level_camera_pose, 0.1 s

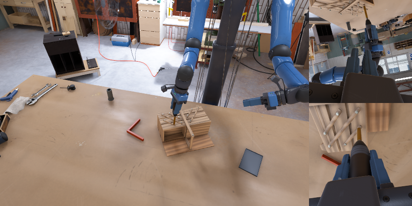R 103 696 729, -16 98 -5, 33 0 -94, 33. L 428 589 655, -84 47 28, -48 -40 -78, 10. Base. Camera 948, -1 67 75, 100 1 0
R526674432484598495533500406033 L607647414416547528452460422010 B500500500

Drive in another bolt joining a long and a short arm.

R526675432484599495533501406000
